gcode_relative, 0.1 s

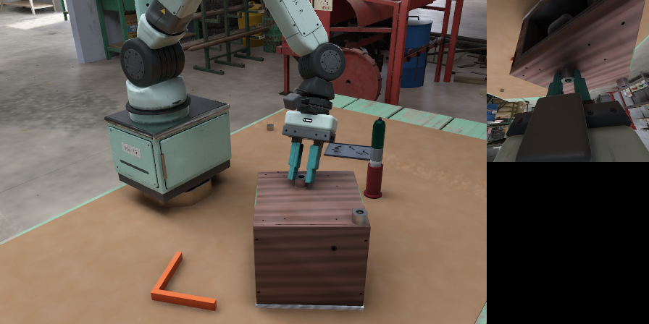R 445 -41 207, 12 -46 -88, 96 26 0, 25. Camera 890 -694 634, -61 66 -45, 75 66 -4

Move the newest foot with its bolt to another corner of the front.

G91 G1 X0.0 Y0.0 Z0.0 A0.0 B0.0 C0.0 S0.2
